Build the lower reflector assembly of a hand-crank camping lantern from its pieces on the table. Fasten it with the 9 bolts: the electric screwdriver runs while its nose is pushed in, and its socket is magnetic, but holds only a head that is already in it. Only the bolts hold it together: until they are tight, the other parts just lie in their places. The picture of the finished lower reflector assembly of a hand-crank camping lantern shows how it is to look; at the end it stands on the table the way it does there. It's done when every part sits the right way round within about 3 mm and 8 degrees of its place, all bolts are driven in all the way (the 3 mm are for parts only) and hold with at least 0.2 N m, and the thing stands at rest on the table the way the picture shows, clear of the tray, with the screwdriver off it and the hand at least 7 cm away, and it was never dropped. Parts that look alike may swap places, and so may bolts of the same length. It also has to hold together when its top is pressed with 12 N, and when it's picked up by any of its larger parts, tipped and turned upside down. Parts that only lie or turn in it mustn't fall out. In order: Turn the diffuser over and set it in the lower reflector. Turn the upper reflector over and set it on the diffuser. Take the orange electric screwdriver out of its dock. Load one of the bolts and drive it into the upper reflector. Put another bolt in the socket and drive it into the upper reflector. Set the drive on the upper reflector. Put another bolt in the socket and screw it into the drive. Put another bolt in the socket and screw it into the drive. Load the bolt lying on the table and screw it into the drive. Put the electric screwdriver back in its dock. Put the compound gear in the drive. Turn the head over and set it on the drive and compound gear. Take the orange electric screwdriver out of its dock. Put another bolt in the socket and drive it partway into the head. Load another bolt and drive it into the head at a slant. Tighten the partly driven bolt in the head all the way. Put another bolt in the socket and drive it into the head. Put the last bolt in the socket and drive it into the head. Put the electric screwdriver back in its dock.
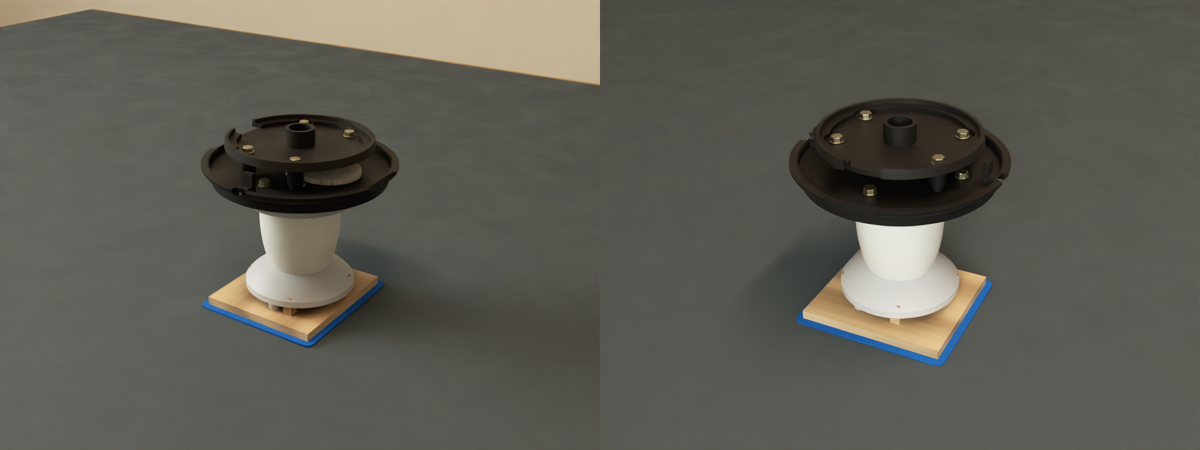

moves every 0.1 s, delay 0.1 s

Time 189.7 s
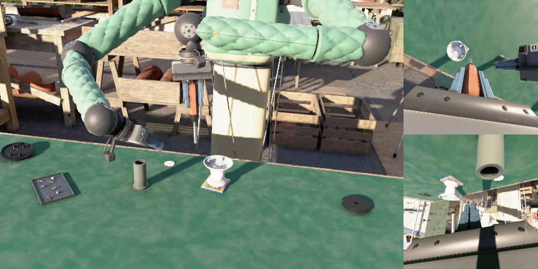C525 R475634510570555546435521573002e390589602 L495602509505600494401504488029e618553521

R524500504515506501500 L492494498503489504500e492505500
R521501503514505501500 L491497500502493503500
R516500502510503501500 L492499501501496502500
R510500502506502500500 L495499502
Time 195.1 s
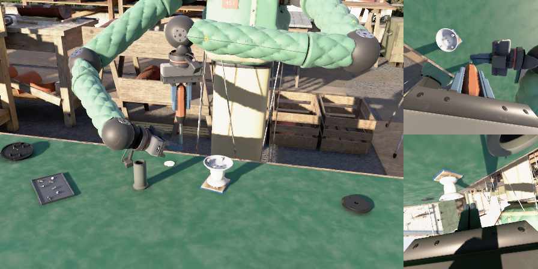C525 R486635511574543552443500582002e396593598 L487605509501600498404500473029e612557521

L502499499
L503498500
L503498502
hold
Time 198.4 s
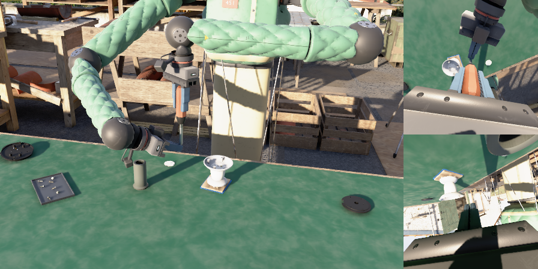C525 R486634511574543552443500582002e396592598 L485605510499600499437500578029e613551520

hold
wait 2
R501499501500500500515
R501499501500500500510
hold
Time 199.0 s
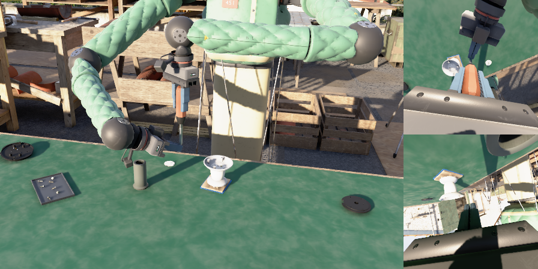C525 R486634511574543552443500582015e396593598 L485605510499600499437500578029e613551520

hold
hold
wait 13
L501497501
R499499499 L501494501
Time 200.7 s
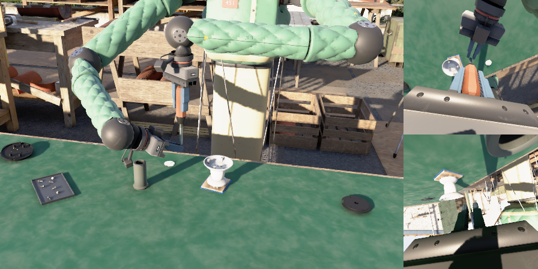C525 R486634511574543552443500582012e396592598 L485605510499600499437500578029e612551520

R494500498 L502491501
R487502498498499501500 L506490502
R478503499496499502540 L513493502
R469503503494498503540 L523498501
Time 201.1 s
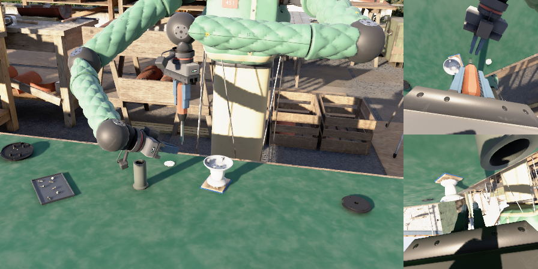C525 R480636510573545551442502581012e394591599 L488602510499600499437501578029e615550519

R461503508492497504540 L532504501e527504504
R455502513490496505540 L541510502
R454501516488496506540 L542515502
R453502517488495506540e478485519 L538518502
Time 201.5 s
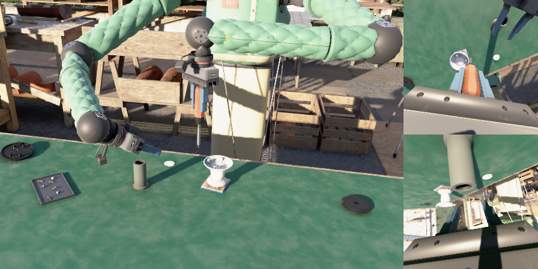C525 R461638515567558547438509578062e384586609 L504607510499600498437501578029e631552522

R453502516489495505540 L528517502501499500500
R452500515489495506526 L519515501
R451500515489495506500 L511513500
R452501515490494506500 L505508500
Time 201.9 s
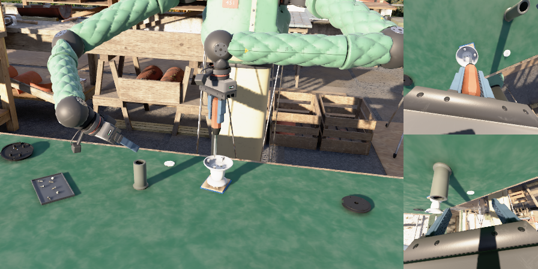C525 R440639522558571541431516570110e373579620 L512615510499600499436500577029e639556525

R451503517490494507500e484486519 L503504499
R451502517489494507500 L502500500
R451501517489494507500
R452501515490493507500
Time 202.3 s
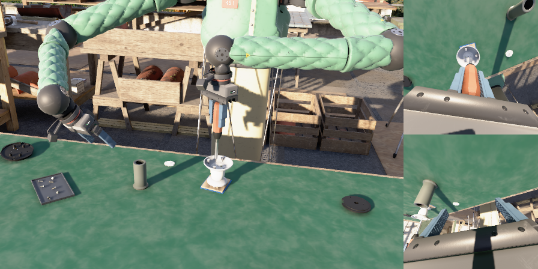C525 R418641529547582533423519561109e365572633 L513617510499600499436500577029e640556525

R451501515490493507500
R451501516491493507500e489486519
R451501517491493507500 Le494498498
R451500517491493507500
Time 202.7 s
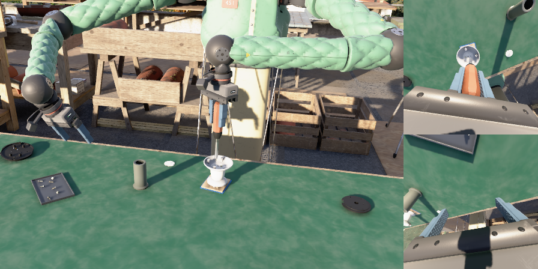C525 R396642536535590525415519549109e358564645 L513617510499600499436500577029e640556525

R450500517491493508500
R451500516491493508500
R451500515491493508500
R450499515492492509500
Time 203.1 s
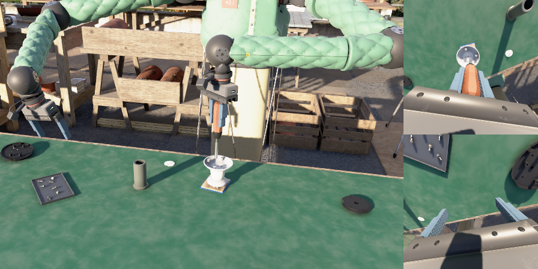C525 R373643543522596516408515537109e354558658 L513617510499600499436500577029e640556525

R451498515493492509500
R450499516492492509500
R452502515492493509500
R456504513493493508500e497492510
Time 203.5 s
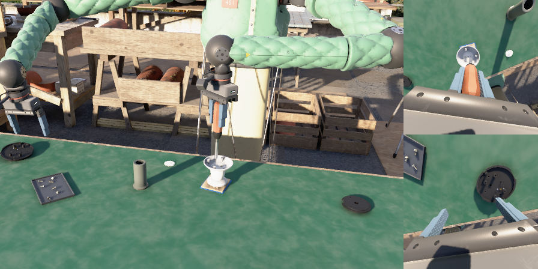C525 R351644550507600506403506525109e352552668 L513617510499600499436500577029e640556525

R463506510495494507500
R474508507496496505500 L501498500
R485510505497498503500
R494508503
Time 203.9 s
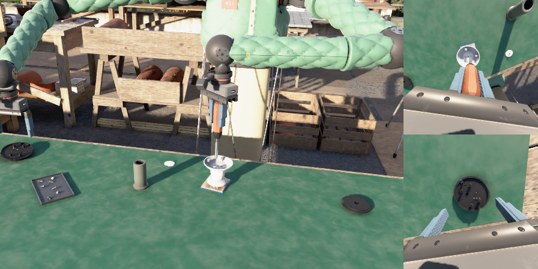C525 R339649553500600501402500518109e351549672 L513617509499600499436500577029e640556525

R500505502
hold
hold
hold
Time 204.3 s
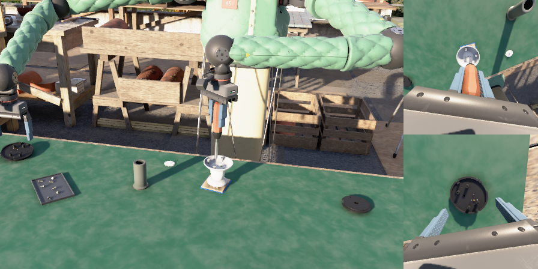C525 R338650554499600500402499518109e351550672 L513617510499600499436500577029e640556525

hold
hold
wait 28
L500500500
L499502499
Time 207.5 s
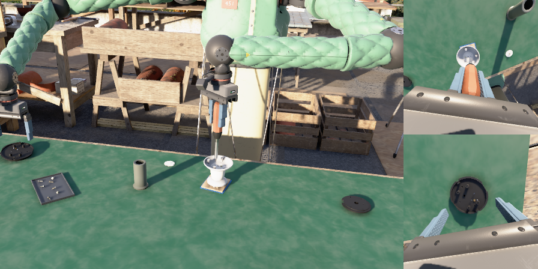C525 R338650554500600500402499518109e351550672 L513617509499600499436500577029e640556525

L500503499
L501503500
L501502501
L501501501
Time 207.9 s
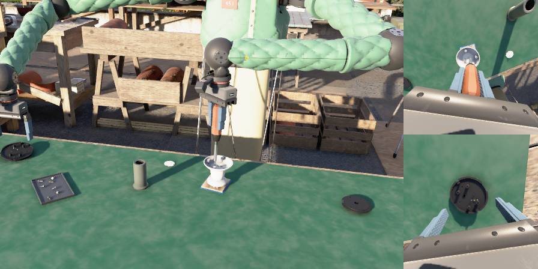C525 R338650553500600500402499518109e351550672 L512619509499600499436500577029e639557525

hold
L501499501
L501499501
L501500501
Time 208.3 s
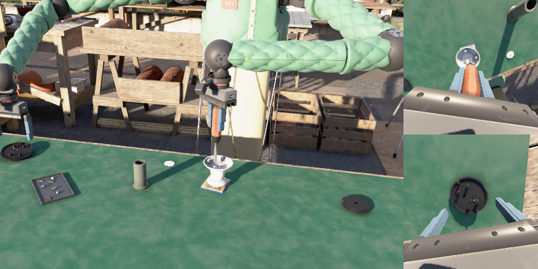C525 R338650554500600500402499518109e351550672 L512620509499600499436500577029e639558525

hold
L502499501
hold
hold
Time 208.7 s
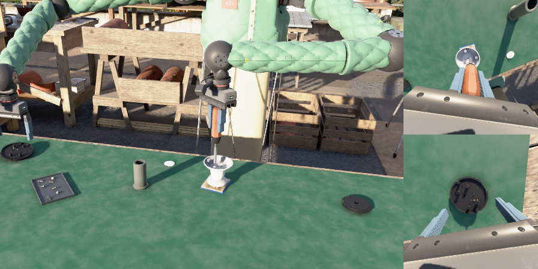C525 R338650554500600500402499518109e351550672 L512621509499600500436500577029e639558526

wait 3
L501499501
L501502501
L501503501
L501502501
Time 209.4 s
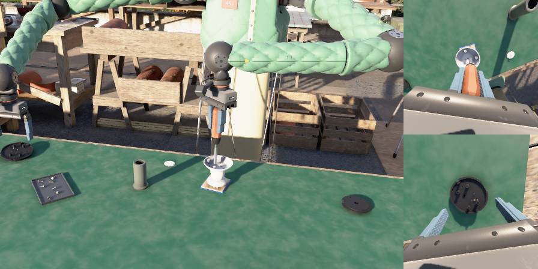C525 R338650554500600500402499518109e351550672 L512621509499600499436500577029e639559526

L502503501
L502504501
L501504501
hold
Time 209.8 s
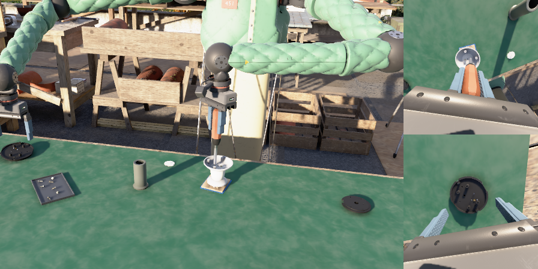C525 R338650554500600500402499518109e351550672 L512622509499600499436500577029e639559526

hold
L502503501
hold
R501498500
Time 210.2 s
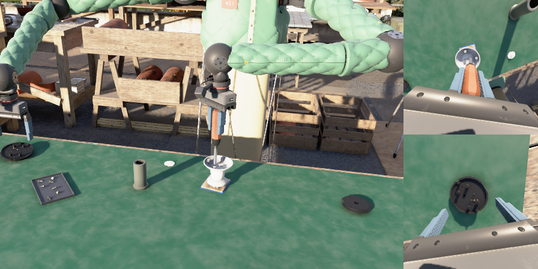C525 R338650554500600500402499518109e351550672 L512622509499600500436500577029e639559526

hold
hold
hold
hold
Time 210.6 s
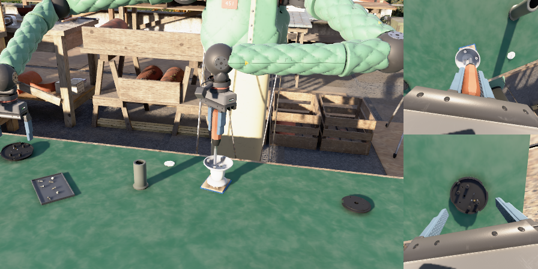C525 R338650553500600500402499518109e351550671 L512622509499600500436500577029e639559526

hold
hold
hold
hold
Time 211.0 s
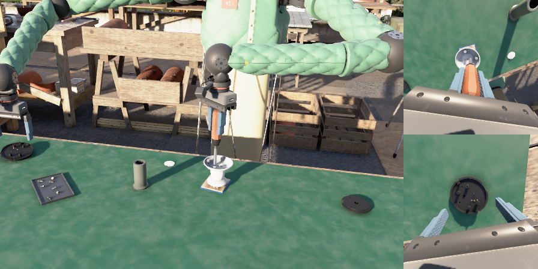C525 R338650553499600500402499518109e351550672 L512622509499600499436500577029e639559526

hold
L502503501
hold
hold
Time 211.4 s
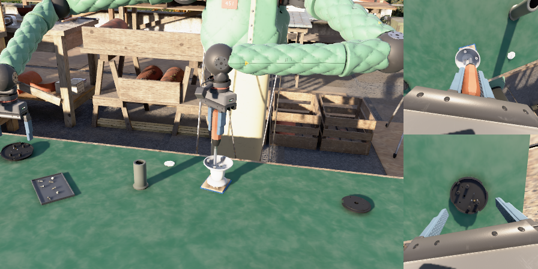C525 R338650553500600500402499518109e351550672 L512623509499600499436500577029e639559526

hold
hold
L501503502
hold
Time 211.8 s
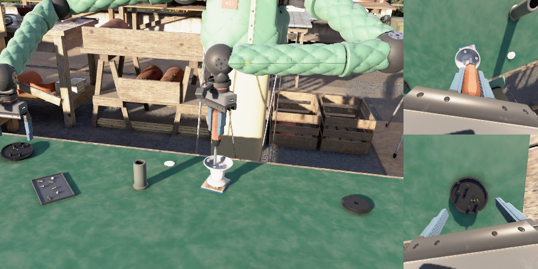C525 R338650553500600500402499518109e351550672 L512623509499600499436500577029e639559526

hold
hold
hold
hold
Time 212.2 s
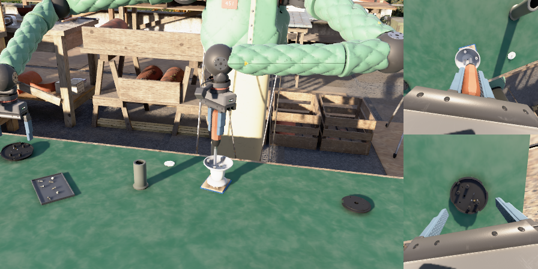C525 R338650553500600500402499518109e351550672 L512623509499600499436500577029e639559526

L502502501
L502503501
hold
hold
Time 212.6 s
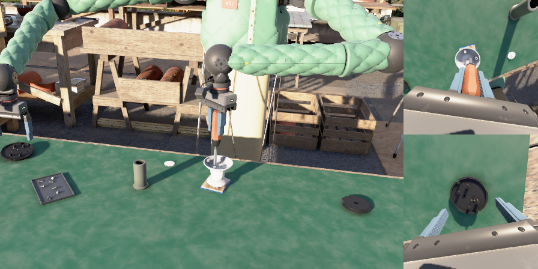C525 R338650553500600500402499518109e351550672 L512623509499600499436500577029e639560526

hold
hold
hold
hold
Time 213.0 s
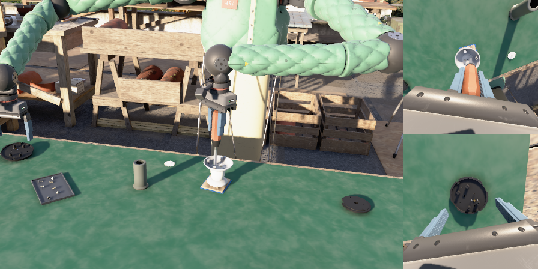C525 R338650553500600500402499518109e351550672 L512623509499600499436500577029e639560526

hold
hold
hold
L502501502
